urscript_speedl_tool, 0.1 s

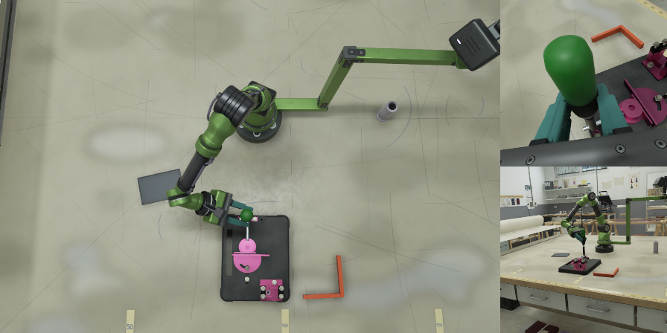R -5 1186 69, 81 54 -21, -25 0 -97, 36. Camera 1364, 1 98 18, 100 -1 0

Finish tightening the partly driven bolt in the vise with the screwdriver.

speedl(in_tool([0.043, -0.024, 0.080, 0.00, 0.00, 0.00]), a=5)
rq_move(200)
